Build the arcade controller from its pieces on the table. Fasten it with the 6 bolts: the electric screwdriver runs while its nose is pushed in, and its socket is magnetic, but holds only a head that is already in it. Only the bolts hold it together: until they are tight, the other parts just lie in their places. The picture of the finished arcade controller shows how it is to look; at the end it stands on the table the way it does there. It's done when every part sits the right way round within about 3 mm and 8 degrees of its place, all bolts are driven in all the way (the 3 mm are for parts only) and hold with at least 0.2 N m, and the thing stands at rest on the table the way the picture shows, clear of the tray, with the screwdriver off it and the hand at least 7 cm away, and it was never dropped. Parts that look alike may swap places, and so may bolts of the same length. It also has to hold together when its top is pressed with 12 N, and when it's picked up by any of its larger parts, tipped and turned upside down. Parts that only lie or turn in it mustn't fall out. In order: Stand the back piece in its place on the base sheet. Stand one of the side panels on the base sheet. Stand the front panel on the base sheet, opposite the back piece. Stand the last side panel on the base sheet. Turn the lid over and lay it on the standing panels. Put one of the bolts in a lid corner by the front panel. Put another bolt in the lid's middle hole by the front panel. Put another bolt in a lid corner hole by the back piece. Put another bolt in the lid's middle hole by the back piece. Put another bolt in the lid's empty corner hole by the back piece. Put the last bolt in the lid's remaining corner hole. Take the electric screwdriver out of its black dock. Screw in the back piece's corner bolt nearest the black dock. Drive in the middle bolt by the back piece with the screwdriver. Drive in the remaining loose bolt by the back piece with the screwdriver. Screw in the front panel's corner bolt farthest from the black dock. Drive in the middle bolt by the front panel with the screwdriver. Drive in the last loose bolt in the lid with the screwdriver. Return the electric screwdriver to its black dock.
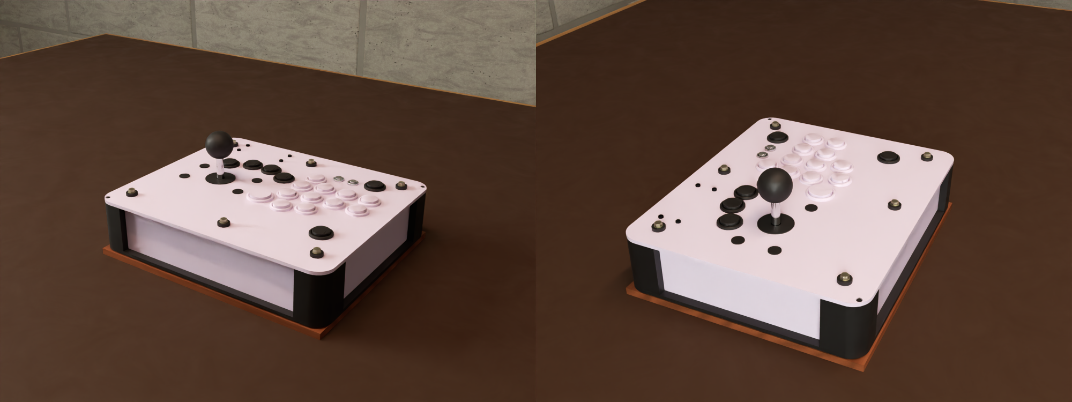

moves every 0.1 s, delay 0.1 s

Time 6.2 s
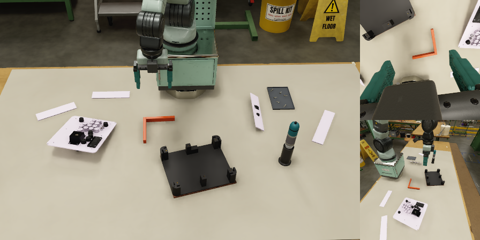C545 R476713507500600500400500496094e489610575

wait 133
R501501501
R505503503
R512505505500500500494
R522509510
R530512515500500501492
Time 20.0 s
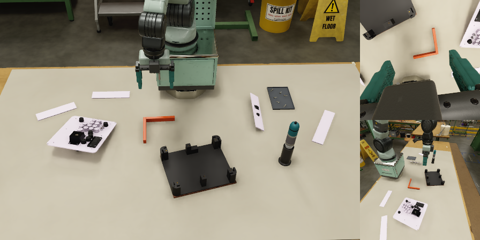C545 R479714509500600500400500496088e491610576

R537517520
R540520524500500501497
R543522527500501500500
R544522527500501500497
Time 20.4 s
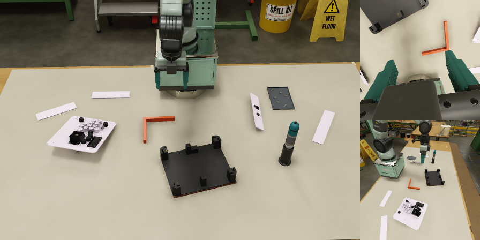C545 R495722518498600500400498497082e495609579

R543523527
R541524528500500501500
R539525528
R539527529500500500495
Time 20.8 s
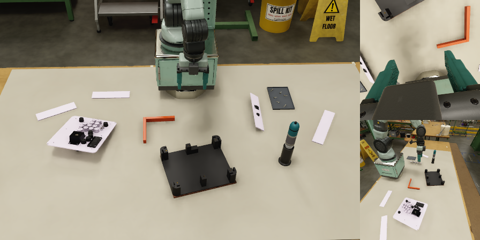C545 R510730527497600500400497497079e499609579

R540529530500501500500
R539529530
R540529528500501501500
R540529526500501501495
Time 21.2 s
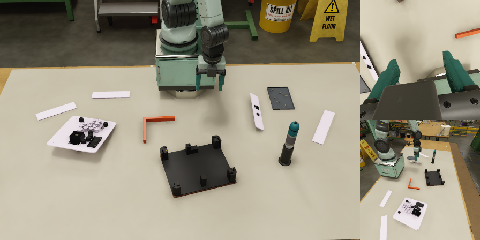C545 R528743541497600500400496498074e512613572

R540529525
R540529525
R541528525500500500500
R541527526500500501497
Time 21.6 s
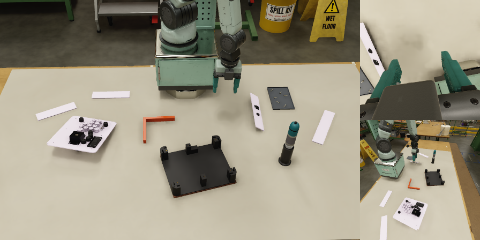C545 R545755551495600500400495499069e531620569

R541526526500501501507
R541526526
R541525526
R540525526500500500500
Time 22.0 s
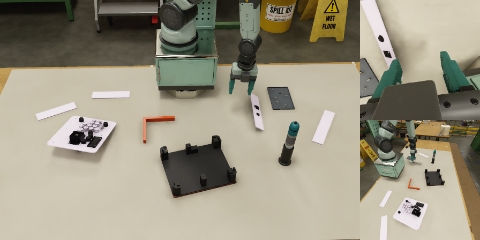C545 R562767562494600500400494500066e550630574

R537525525
R530523520
R523521515501500500500
R514517508
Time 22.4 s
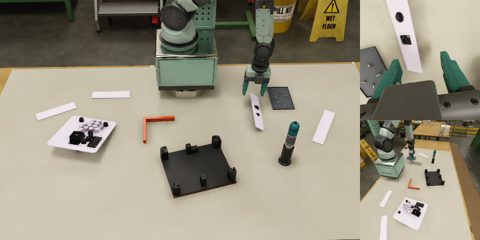C545 R575776571493600500400493500066e561638580

R506512504
R501507501
R500503500
R500501499
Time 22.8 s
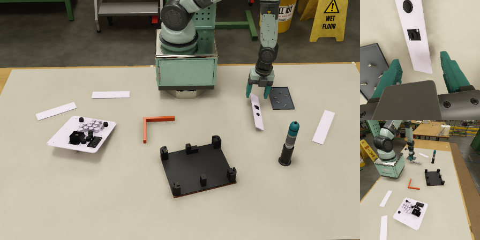C545 R579781573493600500400493500066e565643580

hold
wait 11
R500500500500500500497
R500502501500500500507
R499504501500500500504
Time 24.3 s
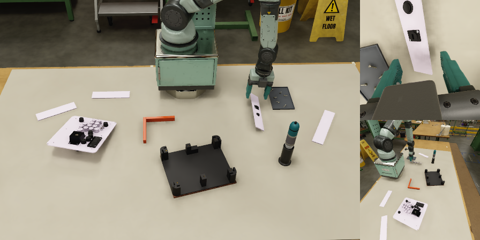C545 R579781573493600500400493500066e565643580

R499506501
R499506501500500500505
R500506501
R500506501
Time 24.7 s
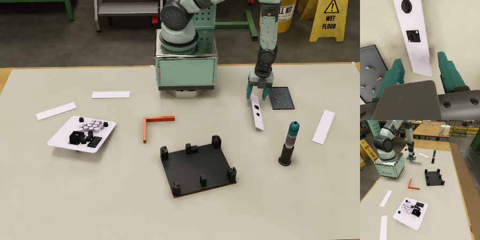C545 R578784574493600500400493500058e567645580

R499506500
R499506500
R500506500
R500506500500500500497
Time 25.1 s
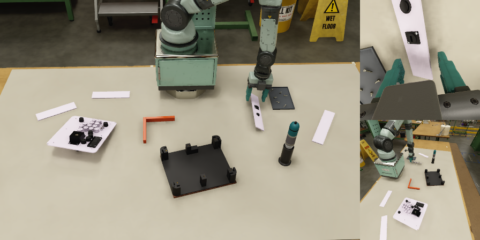C545 R578786574493600500400493500058e568647580

R500506500500500500507
R501505499
R501505500
R500505500
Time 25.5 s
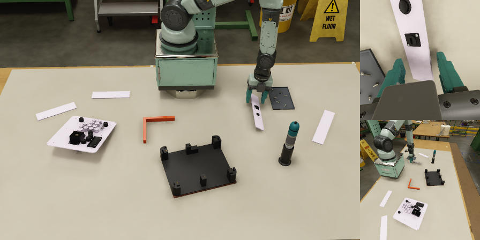C545 R578788574493600500400493500055e569650579

R499505500
R500503500
R500502500
R501502500
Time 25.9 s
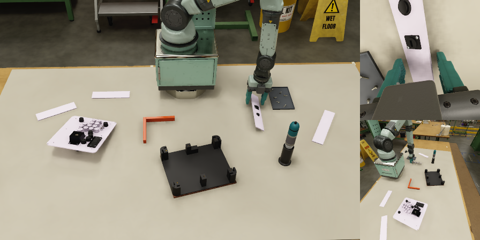C545 R578790574493600500400493500055e570651579

R500503500
R500503500
hold
R500502500
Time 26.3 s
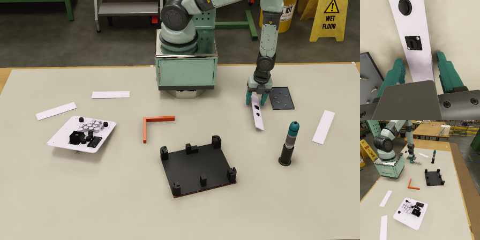C545 R578791574493600500400493500055e571652579

R500503500
R499503500
R500500500
hold
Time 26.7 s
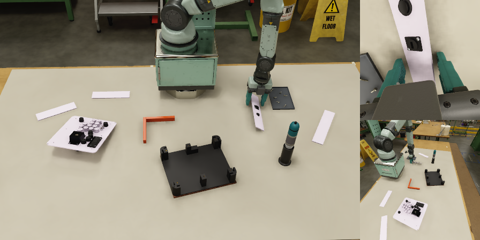C545 R578792574493600500400493500055e571652579

hold
hold
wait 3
R500500500500500500478
hold
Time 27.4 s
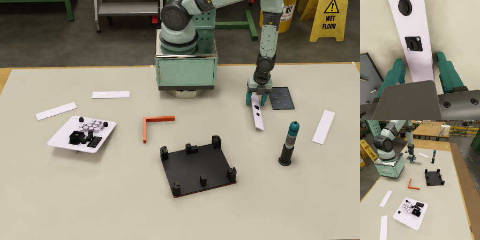C545 R578792574493600500400493500055e571652579

hold
hold
hold
hold
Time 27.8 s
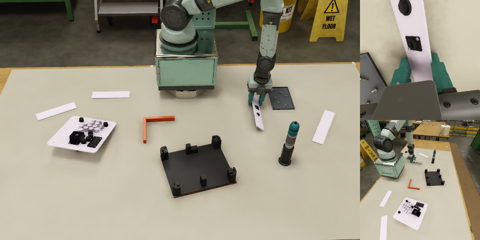C545 R579791574493600500400493500035e571652579

hold
hold
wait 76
R499501500500500500494
hold
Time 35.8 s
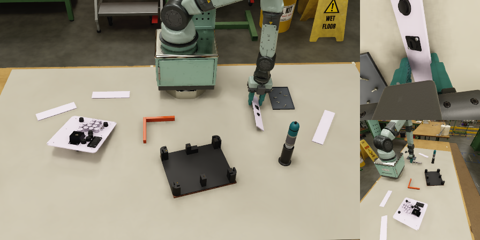C545 R579791574494600500400494500034e571652579

hold
hold
R499503500500501501494
R499502500
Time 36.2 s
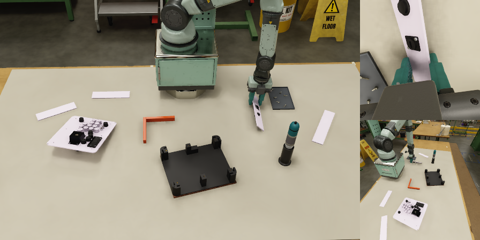C545 R579791574494600500400494500030e570651579

R498502500500500501492
R498501500
R498502500500500501493
R498501500
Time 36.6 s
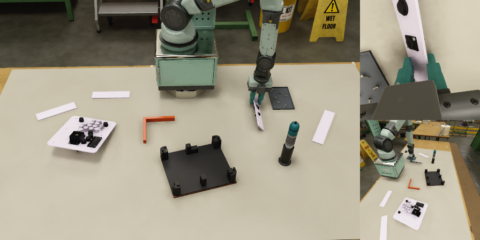C545 R579790574494600500400494500023e570650579

R497501500500500500492
R498500500
R498501500500500501492
R499500500500500500500
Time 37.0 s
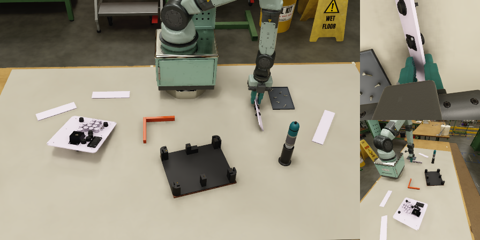C545 R580789574496600500400496500015e569649579

R499501500500500500493
R499500500500500500500
R499500500500500500500
R501499500500500500497
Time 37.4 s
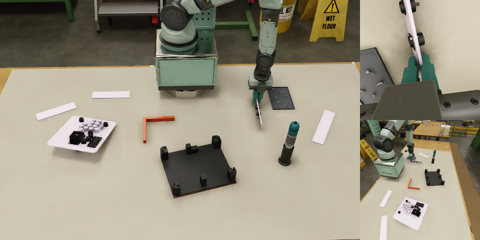C545 R580788574498600500400498500009e569649579

R503499500500500499500
R504499500500500499495
R505498500500500499500
R505497500500500499500
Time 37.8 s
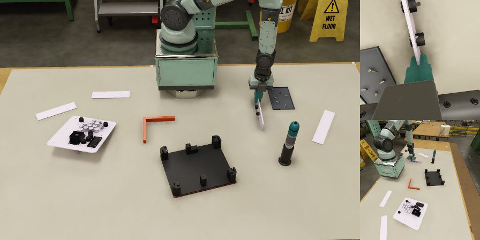C545 R581788574499600500400499500003e568648578

R503497500
R502499500
R501500500
hold
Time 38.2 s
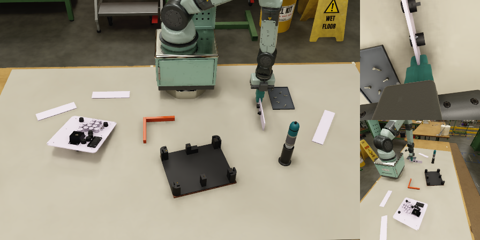C545 R582787574500600500400500500003e568648579

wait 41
R500498500
R500495500
R499492498
R496488494501500499500
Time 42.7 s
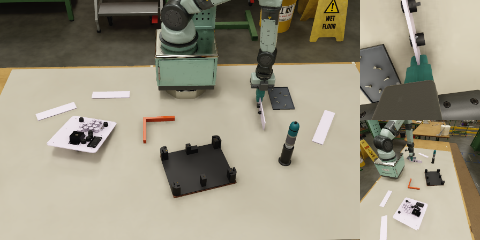C545 R582785573500600500400500500003e567646579

R493485488502499499500
R488483479503497498500
R483484470504496497500
R478486462505495495500
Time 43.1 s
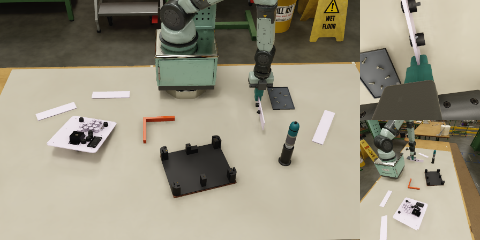C545 R578779565503600504400503497003e557641568

R475487457506495494500
R473488456505495493500
R473487454504495492500
R474488455503495492500
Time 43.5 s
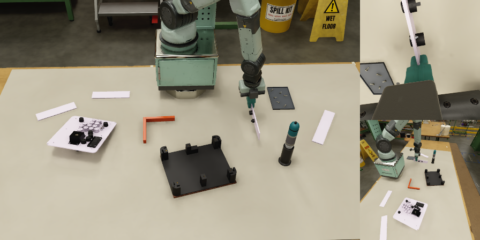C545 R569774550511599511401512491003e540639550

R474488453503495492500
R475489454502496491500
R474489454500496491500
R472490453499496491500
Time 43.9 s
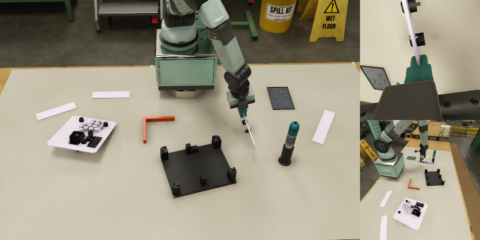C545 R557769529523596515405525483003e505641533

R470491453498496491500
R468492454498497491500e435518491
R469492457497497491500
R473494461497498493500
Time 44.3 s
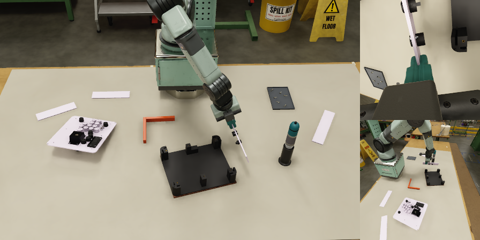C545 R545765512533593514409535478003e486645529

R477498467497498494500
R484502477498498496500
R489505485499499497500
R496506493
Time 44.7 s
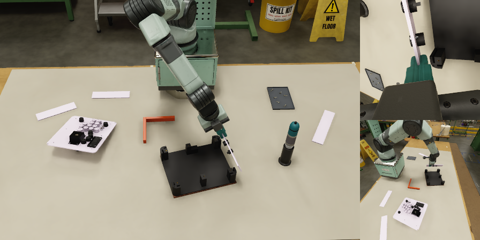C545 R537765500540591513413542474003e470652529

R499506498
hold
hold
hold
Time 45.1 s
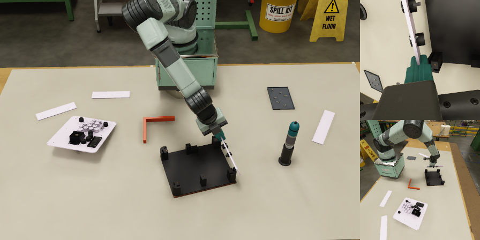C545 R536767499540591512413542474003e468655528

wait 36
R500501500500500497500
R501503500502500493500
R501505501504500487500
R501507501506500481500
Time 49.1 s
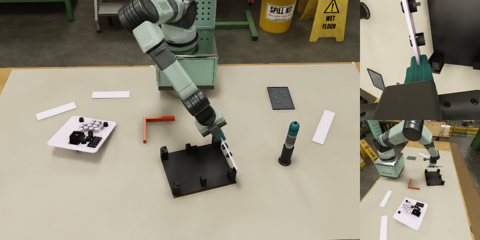C545 R537768499548586515417551475003e461661527

R500509501507500476500
R500509501508500473500
R501509501507500474500
R501510500507501475500
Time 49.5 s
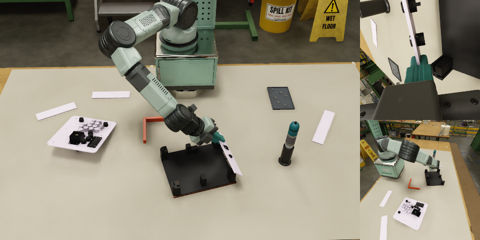C545 R537771499572566522437576481003e445682529

R501511500506501480500
R500510500504500486500
R500507500502500493500
R499505500501500497500
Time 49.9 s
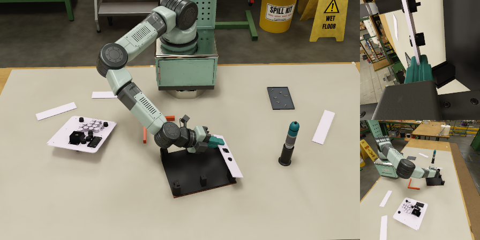C545 R537775499586543526459590488003e437708534

hold
R500501500
hold
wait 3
R500501500
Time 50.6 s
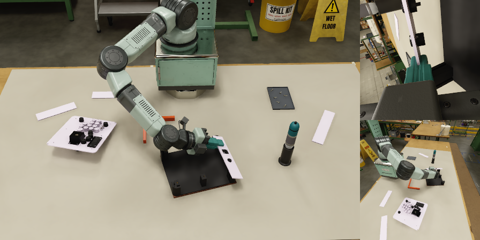C545 R537776499587542526459591488003e437709534

R500502500
R500504500
R500504500
R500503500
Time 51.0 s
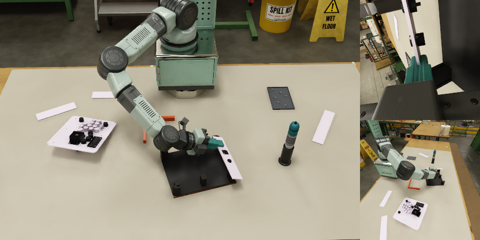C545 R537777499587542526459591488003e437710534

R500500500
hold
hold
hold
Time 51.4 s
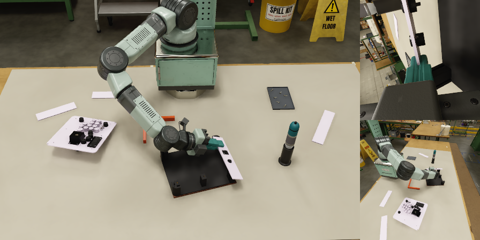C545 R537777499587542526459591488003e437710534

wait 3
R499500500500500500514
R499500500500500500509
R500500500
hold
R500500500500500500512
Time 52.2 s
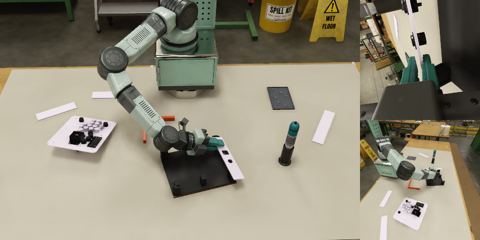C545 R537777499587542526459591488012e437710534

R500500500
hold
hold
R500500500500500500512
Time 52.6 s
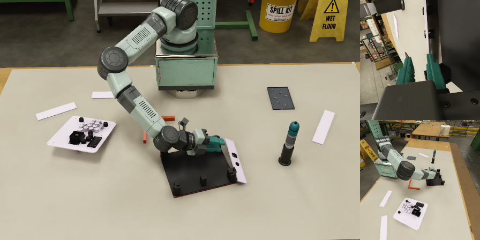C545 R537777499587542526459591488024e437710534

hold
R500500500500500500508
hold
hold
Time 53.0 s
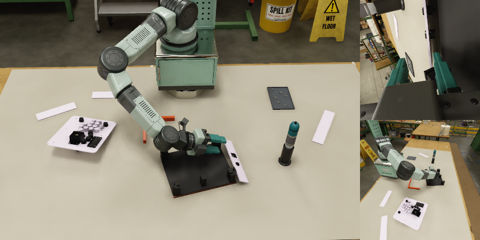C545 R537777499587542526459591488044e437710534

R500500500499500503500
R500500500498500506505
R500501500497500510500
R499501500496500515505
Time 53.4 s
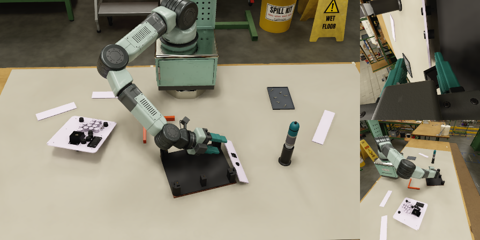C545 R537777499583550525452587486049e438704533

R499501500494500520500
R499501499493500524506
R498501499493500525500
R498501499492500526503
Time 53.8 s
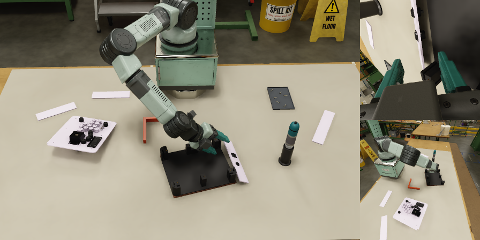C545 R537778499567572520431570480060e445688528

R498501500492500526500
R499501500492500527500
R499500499492500526500
R500500499493500526500
